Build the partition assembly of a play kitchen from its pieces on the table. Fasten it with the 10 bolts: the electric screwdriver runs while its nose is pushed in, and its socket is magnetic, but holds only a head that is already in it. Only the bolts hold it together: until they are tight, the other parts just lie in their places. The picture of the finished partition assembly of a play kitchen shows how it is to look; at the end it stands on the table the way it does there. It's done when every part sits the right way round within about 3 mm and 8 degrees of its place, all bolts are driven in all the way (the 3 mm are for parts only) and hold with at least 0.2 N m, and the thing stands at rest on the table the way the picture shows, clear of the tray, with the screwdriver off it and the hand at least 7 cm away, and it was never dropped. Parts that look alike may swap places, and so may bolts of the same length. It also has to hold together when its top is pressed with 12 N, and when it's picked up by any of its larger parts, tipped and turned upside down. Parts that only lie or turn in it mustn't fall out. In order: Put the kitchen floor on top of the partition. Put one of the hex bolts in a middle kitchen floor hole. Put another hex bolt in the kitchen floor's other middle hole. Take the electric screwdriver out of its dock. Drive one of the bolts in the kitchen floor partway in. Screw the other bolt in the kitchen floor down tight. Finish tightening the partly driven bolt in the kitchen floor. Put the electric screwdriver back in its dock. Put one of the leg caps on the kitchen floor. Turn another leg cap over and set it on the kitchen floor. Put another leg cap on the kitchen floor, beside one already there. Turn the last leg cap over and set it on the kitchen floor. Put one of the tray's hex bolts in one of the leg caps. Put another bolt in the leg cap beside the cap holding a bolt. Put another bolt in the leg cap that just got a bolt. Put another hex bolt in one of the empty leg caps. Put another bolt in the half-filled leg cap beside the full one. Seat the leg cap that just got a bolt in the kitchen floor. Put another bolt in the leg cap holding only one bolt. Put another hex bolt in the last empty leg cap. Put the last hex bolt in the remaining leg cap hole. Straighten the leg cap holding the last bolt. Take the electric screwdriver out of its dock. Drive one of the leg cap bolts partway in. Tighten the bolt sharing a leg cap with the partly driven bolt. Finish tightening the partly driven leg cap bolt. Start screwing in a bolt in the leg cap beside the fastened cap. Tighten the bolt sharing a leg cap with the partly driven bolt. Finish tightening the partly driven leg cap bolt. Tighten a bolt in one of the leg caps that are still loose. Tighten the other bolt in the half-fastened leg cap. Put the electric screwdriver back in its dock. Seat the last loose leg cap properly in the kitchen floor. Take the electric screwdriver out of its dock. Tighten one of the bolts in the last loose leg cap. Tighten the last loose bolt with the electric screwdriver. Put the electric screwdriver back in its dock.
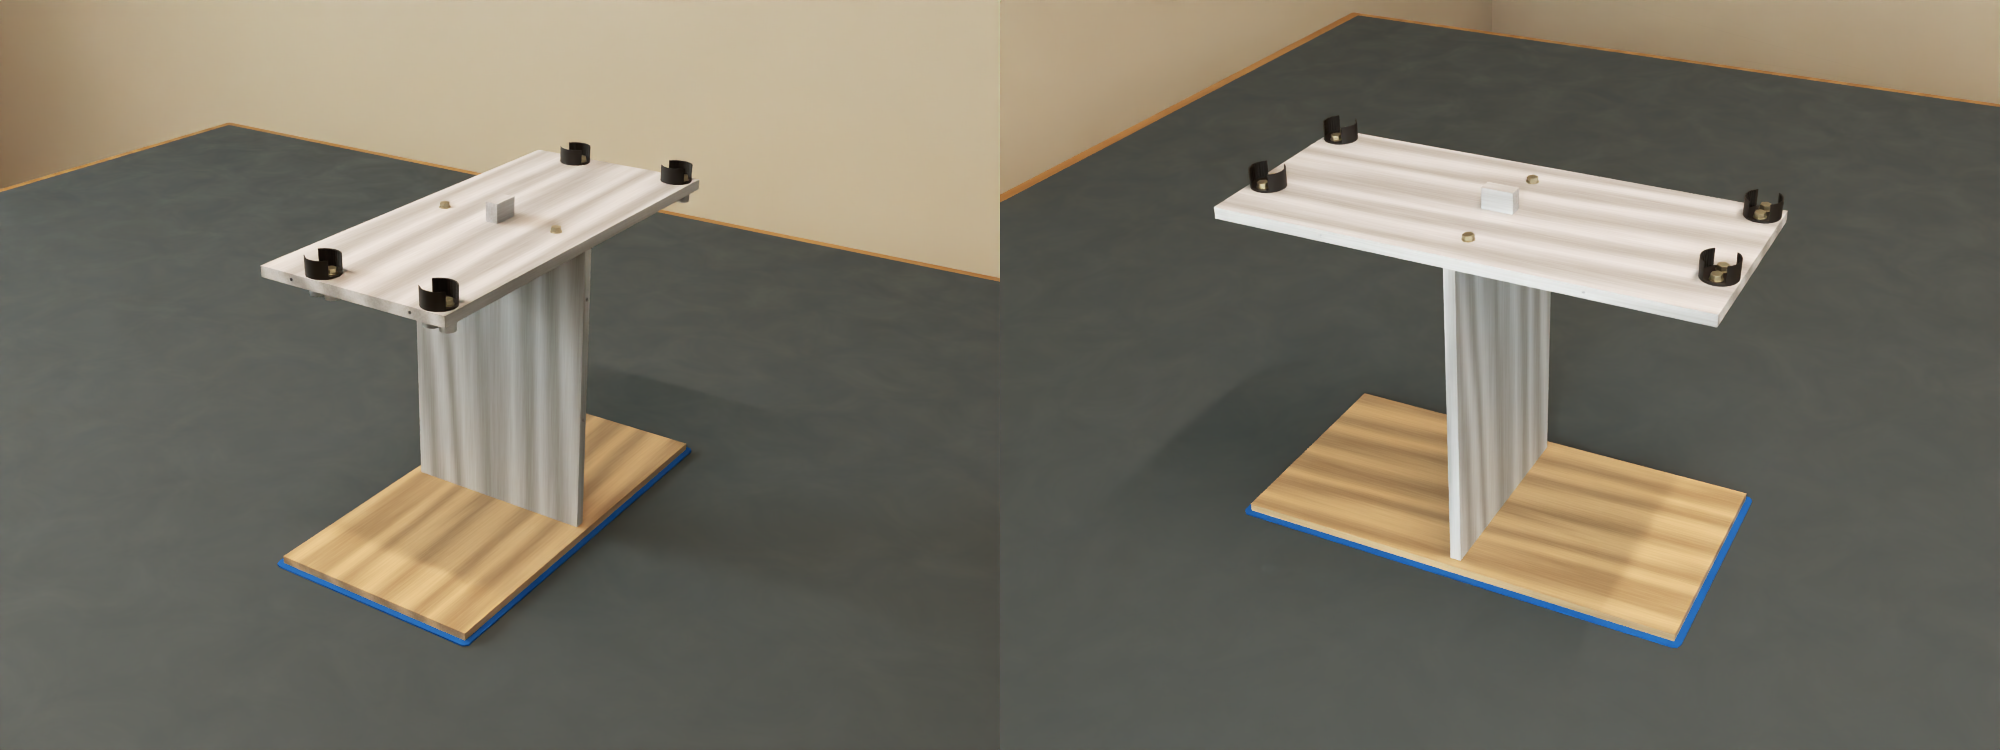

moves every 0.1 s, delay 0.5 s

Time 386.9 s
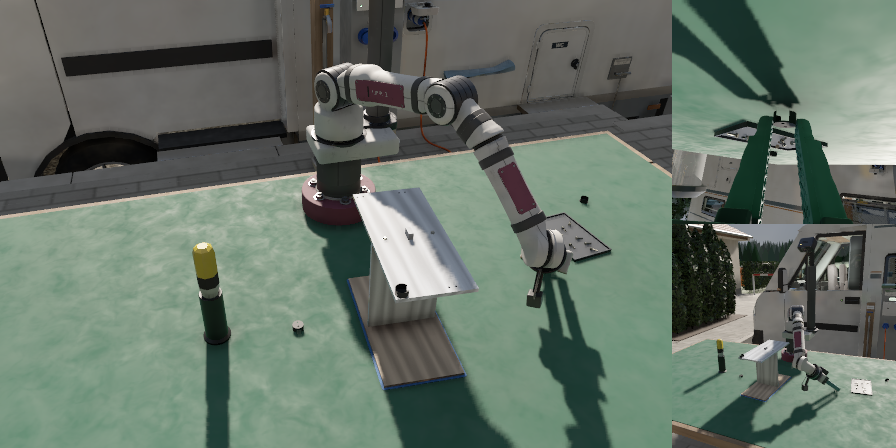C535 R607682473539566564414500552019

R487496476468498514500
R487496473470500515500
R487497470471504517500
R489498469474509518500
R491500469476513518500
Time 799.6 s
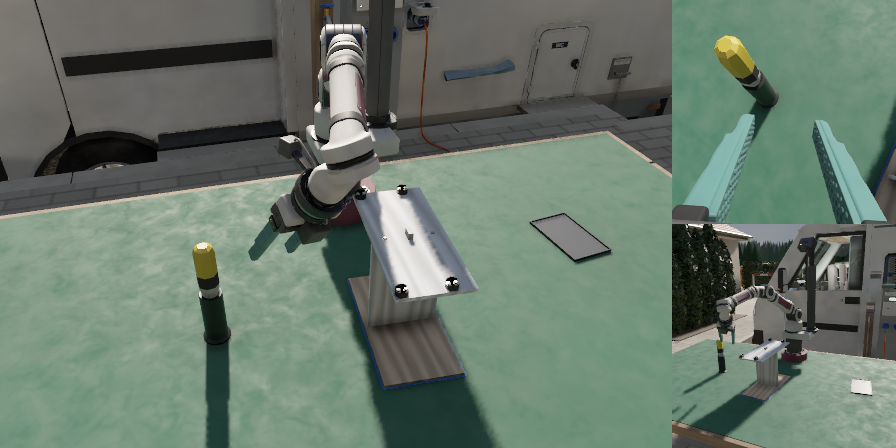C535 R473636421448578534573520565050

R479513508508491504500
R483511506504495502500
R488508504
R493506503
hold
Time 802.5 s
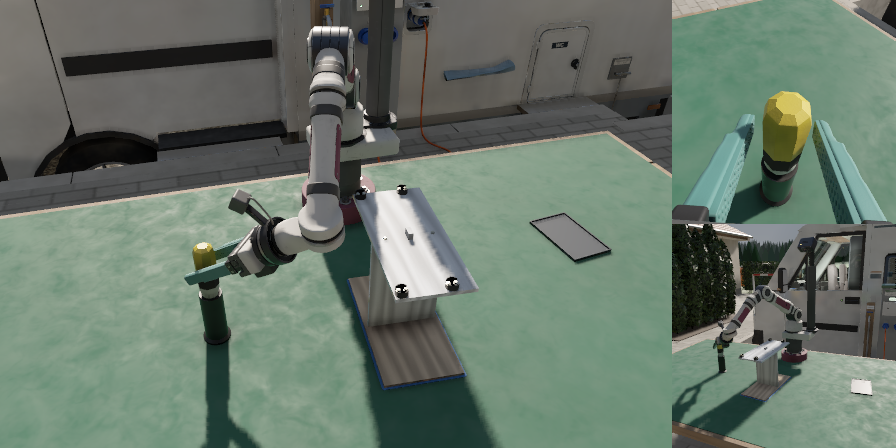C535 R444651429421554528534501594050

R500500500500500500460
R500500500500500500462
hold
hold
hold
hold
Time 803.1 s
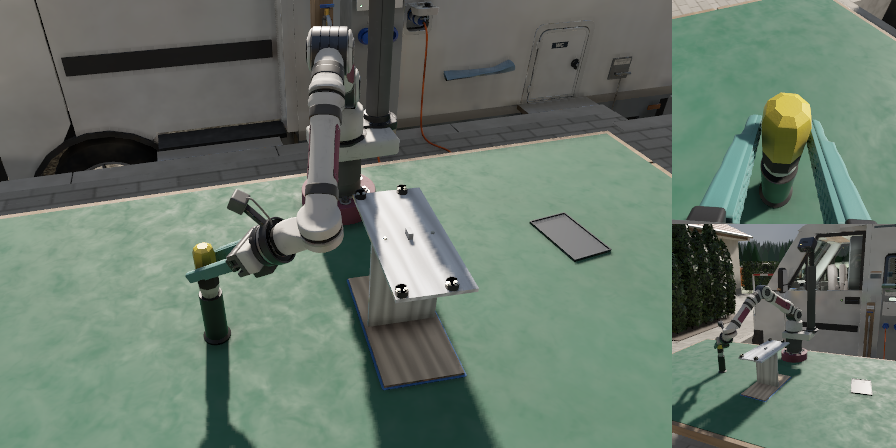C535 R444651429421554528534501594032

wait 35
R500498500
R500493500
R500485500
R500476500
R500468500
R500461500
R500457500
R500455501
R502454502
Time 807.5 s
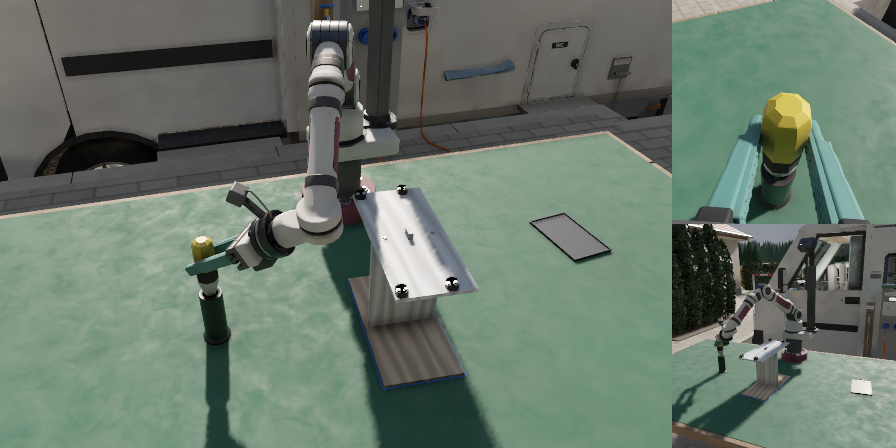C535 R444647429421554528534501594032

R506453505500499501500
R510453508500497501500
R515455512501496501500
R521459515501496501500
R527464517501496501500
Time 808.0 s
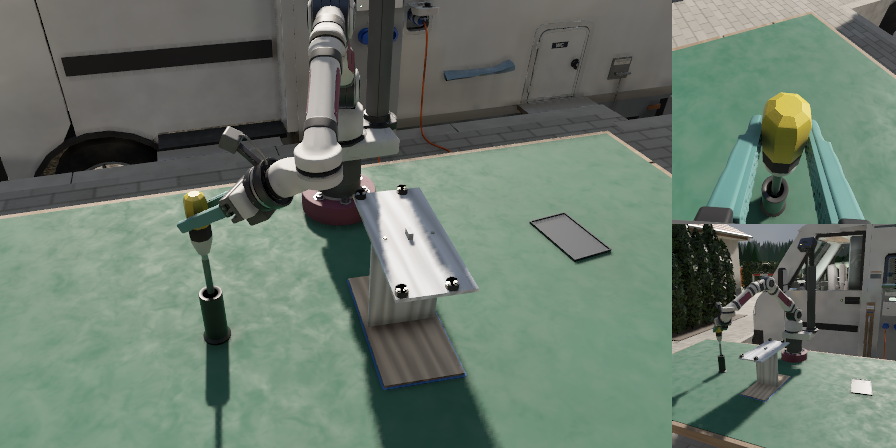C535 R444624430421555528534501594032

R533470520501497500500
R538477523501497500500
R542484525500497500500
R544490526500498500500
R545495526501499500500
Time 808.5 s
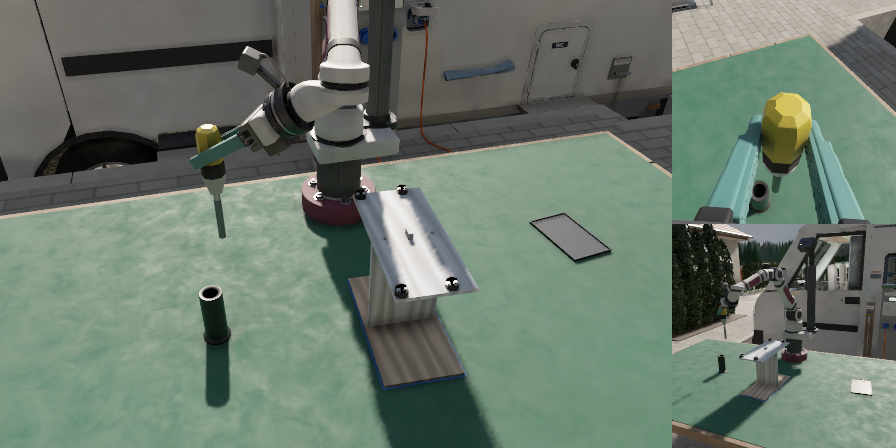C535 R452601436419554523527501596032

R546499526501499500500
R545502526501499500500
R543504524501499500500
R538508521
R531511517501500500500
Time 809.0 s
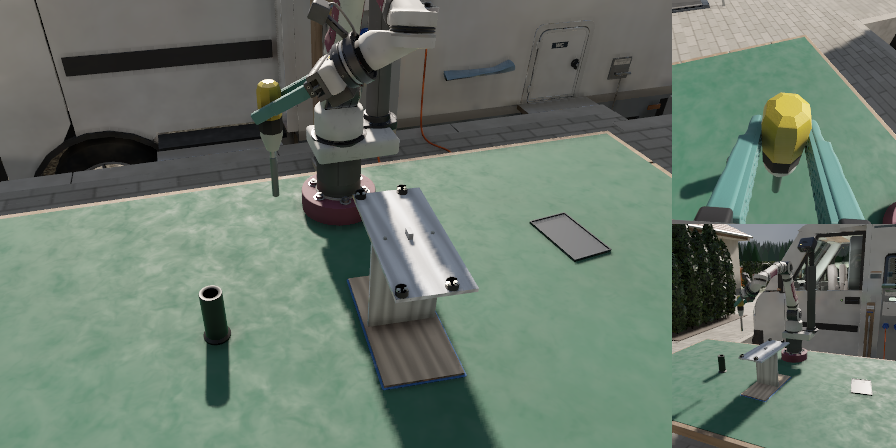C535 R474591449417554517521501598032

R524514512
R515515507500500499500
R508513503
R504509501
R503505500
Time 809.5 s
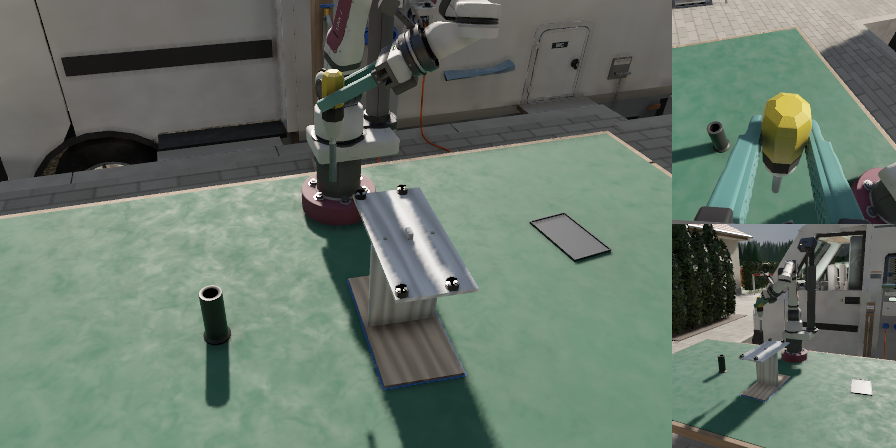C535 R496593461417553515518501598032

hold
hold
R500500500
hold
hold
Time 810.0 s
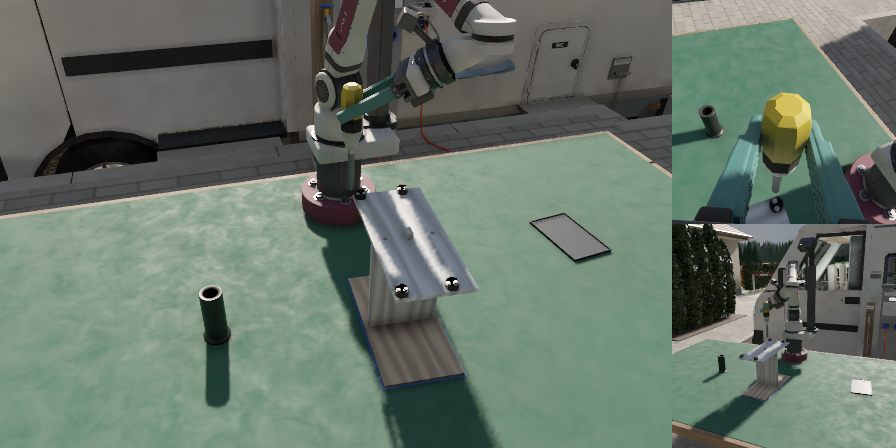C535 R502599464417554515518500598032

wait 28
R502500500
R507501499
R510502498
hold
hold
R500499500
hold
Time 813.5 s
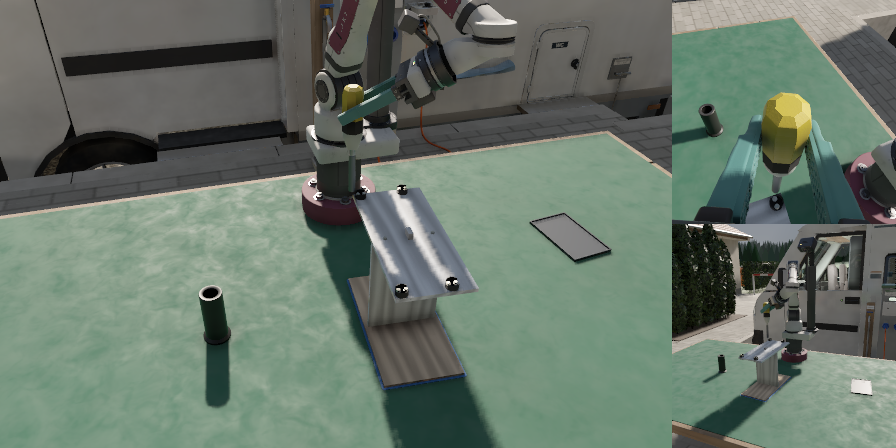C535 R503600464417554515518500598032

hold
hold
hold
hold
hold
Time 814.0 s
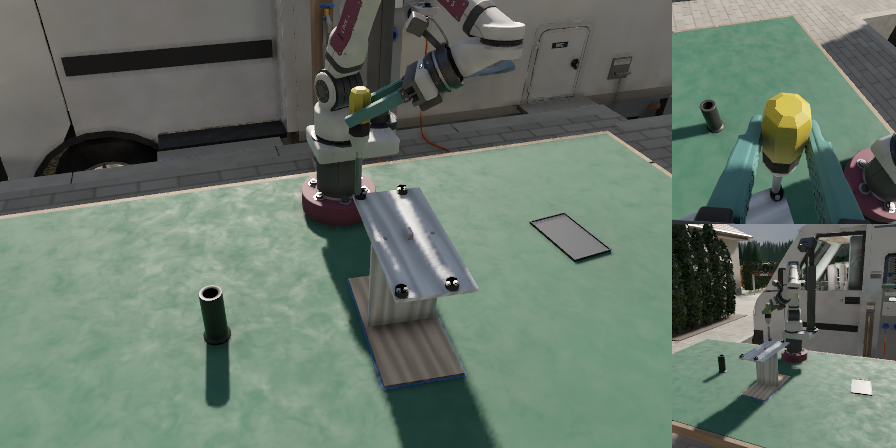C535 R505600464417554515518500598032

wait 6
R500500500
R500501500
R500502500
hold
hold
R500500500
hold
hold
hold
hold
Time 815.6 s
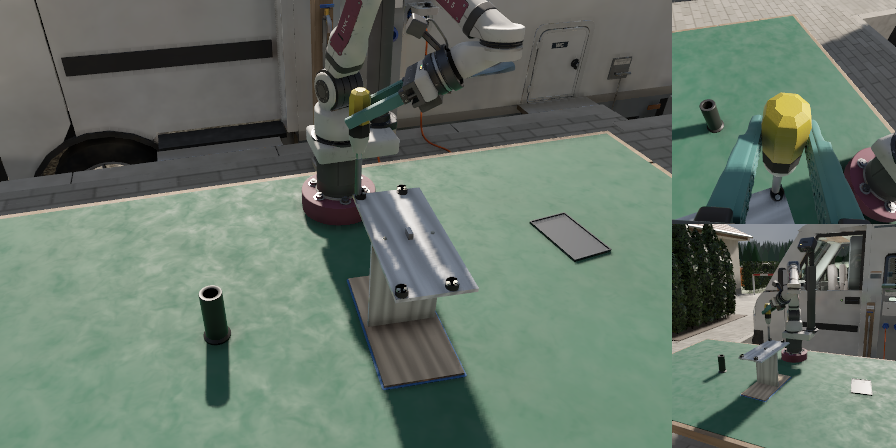C535 R505601464417554515518500598032

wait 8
R500501500
hold
hold
hold
hold
hold
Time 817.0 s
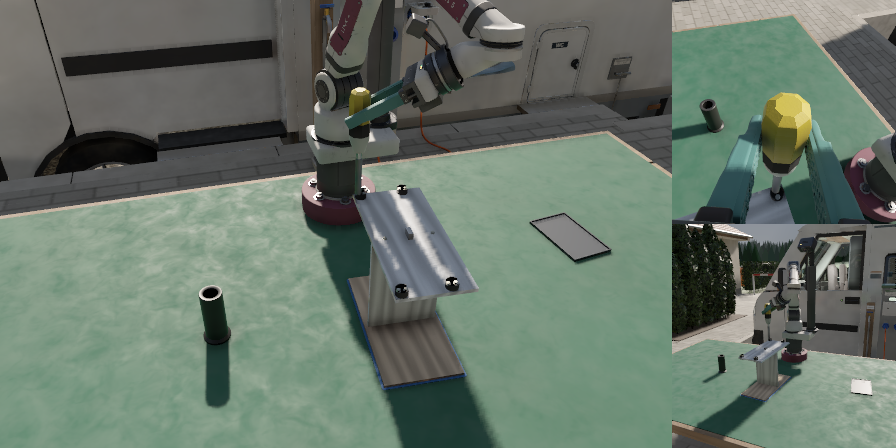C535 R505601464417554515518501598032

hold
hold
hold
hold
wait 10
R499499500
